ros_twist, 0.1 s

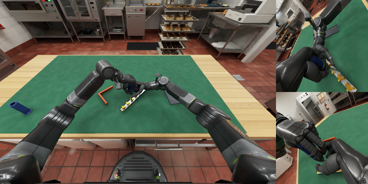R 496 45 119, -61 72 -32, 76 65 0, 23, tips 15 21 125, 15 73 125, 7 44 75, -10 40 66, -21 39 60. L 496 48 144, 3 0 -100, -50 87 -1, 24, tips 18 -26 124, 24 -67 125, 6 -64 125, -10 -43 56, -22 -42 50. Base. Head 0 46. Camera 107 0 588, 65 0 -76, 0 -100 0

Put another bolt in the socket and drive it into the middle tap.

right_twist: {linear: {x: 0.000, y: 0.000, z: 0.000}, angular: {x: 0.00, y: 0.00, z: 0.00}}
right_gripper: {position: 0.016}
right_thumb: {thumb_x: 0.000, thumb_y: 0.000, thumb_z: 0.000}
right_index: {index_x: 0.000, index_y: 0.000, index_z: 0.000}
right_middle: {middle_x: 0.000, middle_y: 0.000, middle_z: 0.000}
right_ring: {ring_x: 0.000, ring_y: 0.000, ring_z: 0.000}
right_little: {little_x: 0.000, little_y: 0.000, little_z: 0.000}
left_twist: {linear: {x: 0.000, y: 0.000, z: 0.000}, angular: {x: 0.00, y: 0.00, z: 0.00}}
left_gripper: {position: 0.010}
left_thumb: {thumb_x: 0.000, thumb_y: 0.000, thumb_z: 0.000}
left_index: {index_x: 0.000, index_y: 0.000, index_z: 0.000}
left_middle: {middle_x: 0.000, middle_y: 0.000, middle_z: 0.000}
left_ring: {ring_x: 0.000, ring_y: 0.000, ring_z: 0.000}
left_little: {little_x: 0.000, little_y: 0.000, little_z: 0.000}
cmd_vel: {linear: {x: 0.000, y: 0.000}, angular: {z: 0.00}}
head: {pan: 0.00, tilt: 0.00}
